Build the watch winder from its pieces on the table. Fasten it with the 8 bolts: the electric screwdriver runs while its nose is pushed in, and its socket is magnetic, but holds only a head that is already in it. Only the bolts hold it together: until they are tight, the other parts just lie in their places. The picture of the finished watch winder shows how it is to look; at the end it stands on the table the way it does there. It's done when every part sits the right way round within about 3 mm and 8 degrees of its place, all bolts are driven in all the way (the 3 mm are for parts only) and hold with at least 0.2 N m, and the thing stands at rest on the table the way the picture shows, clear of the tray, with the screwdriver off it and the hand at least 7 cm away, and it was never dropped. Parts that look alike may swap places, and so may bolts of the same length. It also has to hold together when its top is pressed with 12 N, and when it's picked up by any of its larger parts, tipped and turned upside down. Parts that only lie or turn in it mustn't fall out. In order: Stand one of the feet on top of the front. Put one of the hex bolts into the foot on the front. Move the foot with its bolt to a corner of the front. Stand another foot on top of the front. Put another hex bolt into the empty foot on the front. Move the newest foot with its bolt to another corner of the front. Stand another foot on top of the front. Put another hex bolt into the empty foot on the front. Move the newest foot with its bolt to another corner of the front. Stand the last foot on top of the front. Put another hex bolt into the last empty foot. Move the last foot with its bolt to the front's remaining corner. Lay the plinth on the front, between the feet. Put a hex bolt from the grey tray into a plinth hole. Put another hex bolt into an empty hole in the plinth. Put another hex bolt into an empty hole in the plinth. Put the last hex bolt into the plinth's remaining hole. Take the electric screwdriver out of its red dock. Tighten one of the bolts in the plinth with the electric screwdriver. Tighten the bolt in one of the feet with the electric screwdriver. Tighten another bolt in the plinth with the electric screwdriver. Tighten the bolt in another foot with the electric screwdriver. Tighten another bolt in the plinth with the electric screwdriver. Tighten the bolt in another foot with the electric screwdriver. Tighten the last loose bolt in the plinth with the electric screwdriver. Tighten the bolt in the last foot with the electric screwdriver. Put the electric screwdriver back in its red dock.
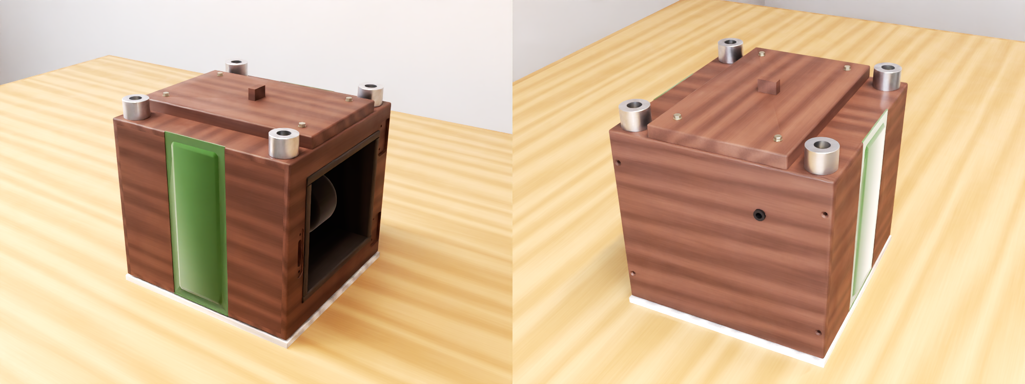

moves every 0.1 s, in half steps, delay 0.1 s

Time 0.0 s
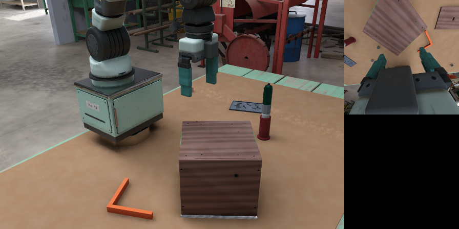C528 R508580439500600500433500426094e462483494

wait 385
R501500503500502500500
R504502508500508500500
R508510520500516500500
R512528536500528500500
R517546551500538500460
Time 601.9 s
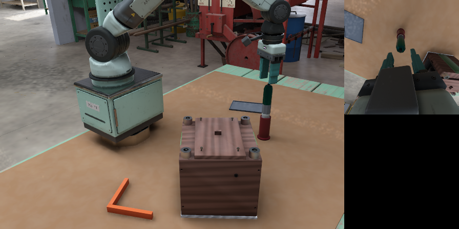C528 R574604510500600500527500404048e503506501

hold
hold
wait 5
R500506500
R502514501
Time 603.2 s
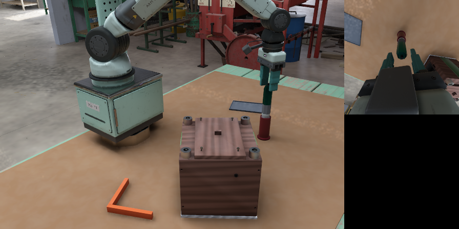C528 R575612510500600500528500404048e506509501

R502562501
R500552500
R500538500
R500524500
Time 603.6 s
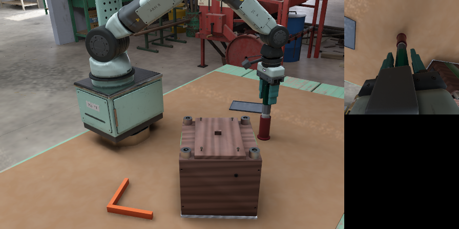C528 R575625510500600500529500404048e511516500

R500512500
hold
hold
R500500500500498500460
R502500501500498500460
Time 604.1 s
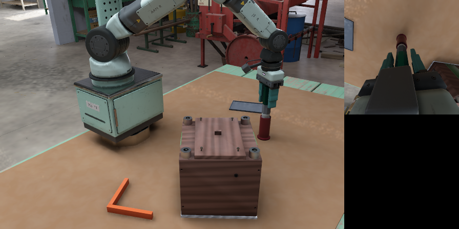C528 R575627510500600500529500404048e512518500

R500500500500500500460
R500500500500500500464
hold
hold
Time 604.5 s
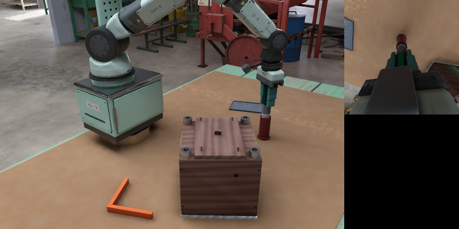C528 R575627510500600500529500404029e512518500

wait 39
R500498500
R500480500
R500454500
R501432503
R502430501
R502430501
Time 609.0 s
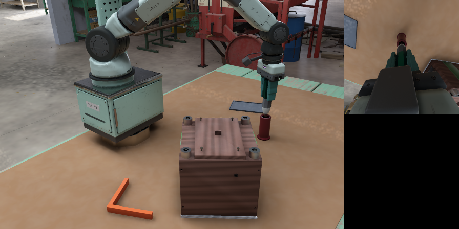C528 R575619511500600500530500404029e509513501

R500434500
R494438493500502500500
R487444482500506500500
R475444463500512500500
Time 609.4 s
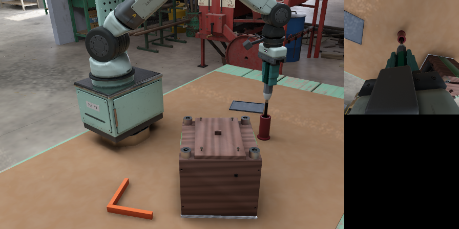C528 R575605510500600500529500404029e504507501

R462436441500520500500
R452438429500524500500
R443442423500526500500
R439448424500528500500
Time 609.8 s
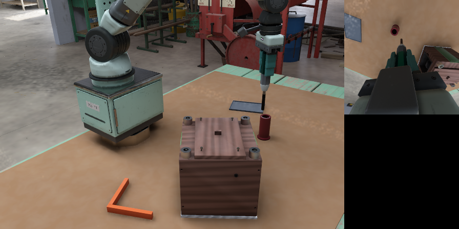C528 R568593499500600500517500401029e494498498

R441452425500528500500
R441454423499528502500
R441456423499528502500
R439458418500530500500
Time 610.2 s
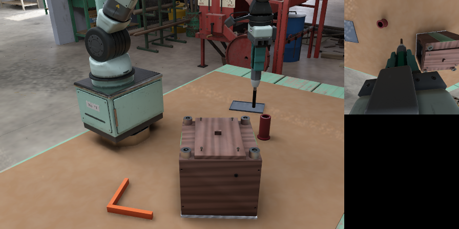C528 R555583483500600500496500400029e482490496

R438460415500530500500
R442466421499528502500
R450472428500526500500
R459480438500522500500
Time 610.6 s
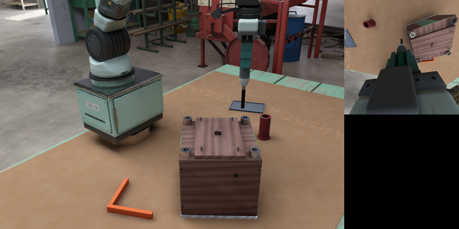C528 R542575466500600500475500403029e472486495

R468484450500518500500
R477492466499512502500
R486498480500506500500e491500490
R493502489
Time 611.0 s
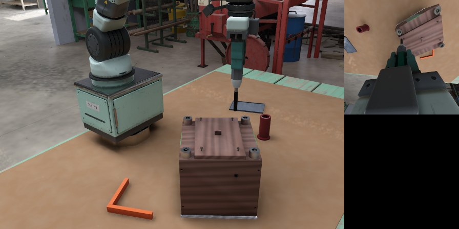C528 R535572455500600500462500407029e469485493

R498500495500502500500
hold
hold
hold
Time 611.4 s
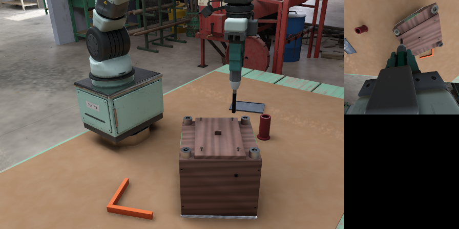C528 R534572454500600500461500408029e468485492

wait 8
R499500502
R497504503
R495506502
R496508500
R498510499
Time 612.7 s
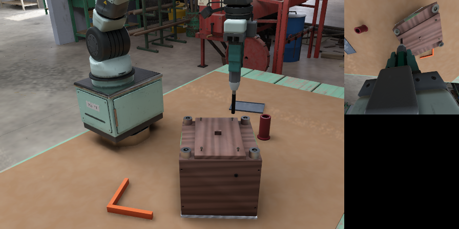C528 R534573454500600500461500408029e468485492

R500510500
R502508501
R500508500
R500510500
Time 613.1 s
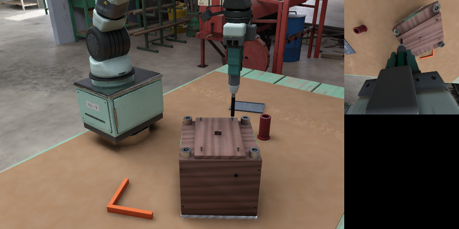C528 R534575454500600500461500408029e468486491

R500510500
R500498500
hold
hold
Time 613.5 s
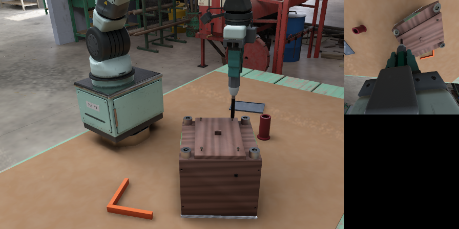C528 R534576454500600500461500408029e469486491

hold
hold
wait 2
R499502502
R499504502
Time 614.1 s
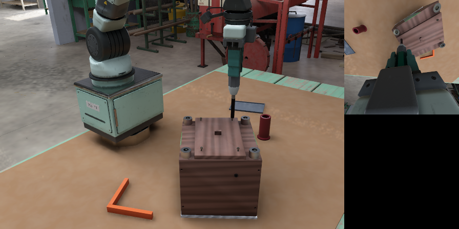C528 R534576454500600500461500408029e468486491

R500508500
R500508500
R500508500
hold
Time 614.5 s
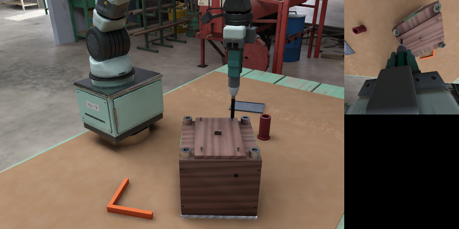C528 R534577454500600500461500408029e469486491

R500508500
R499510502
hold
hold
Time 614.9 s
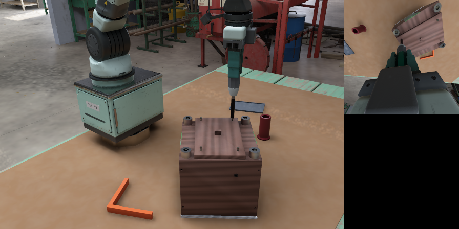C528 R534577454500600500461500408029e469486491

R498508499500500500500
hold
R500508500
hold
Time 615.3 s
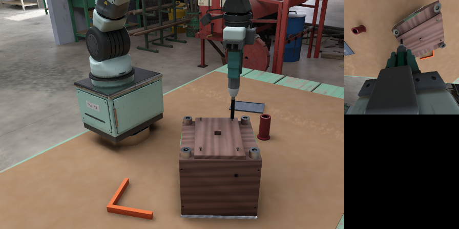C528 R533578454500600499461499408029e469486491

R500508500
R500508500
hold
R500508500
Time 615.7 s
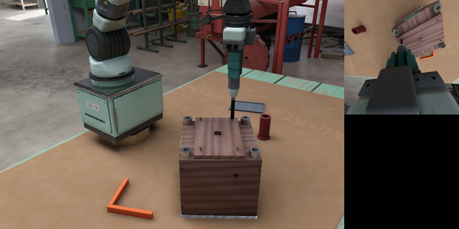C528 R533578454500600499461499408029e469486491

hold
hold
R500508500
hold
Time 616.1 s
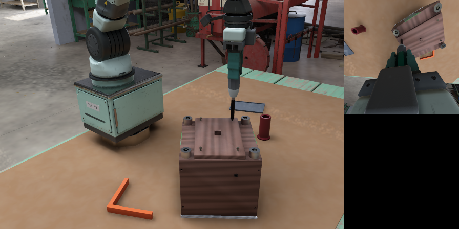C528 R534578454500600499461499408029e469486491

hold
hold
R500508500
hold
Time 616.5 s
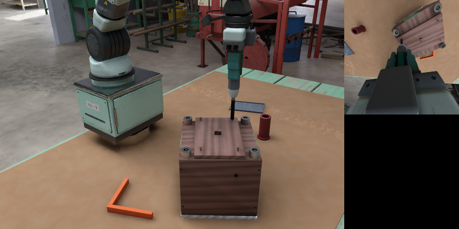C528 R534578454500600499461499408029e469486491

R500508500
hold
hold
hold
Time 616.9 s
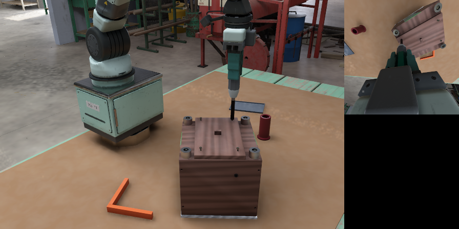C528 R534578454500600500461500408029e469486491

Re509500510
R500508500
R501510503
hold
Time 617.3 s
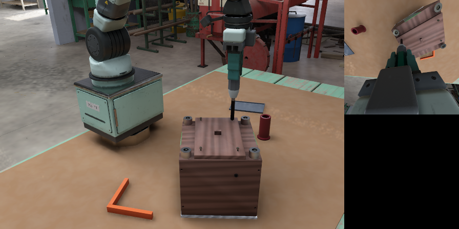C528 R534579454500600500461500408029e470486492

R500510500
R500510500
R500512500
hold
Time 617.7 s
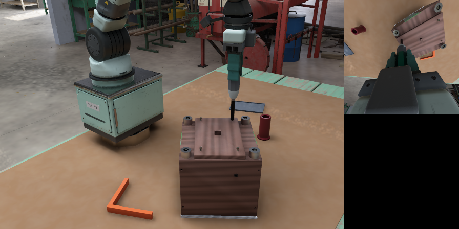C528 R534579454500600500461500408029e470486492

hold
hold
R499512502
hold
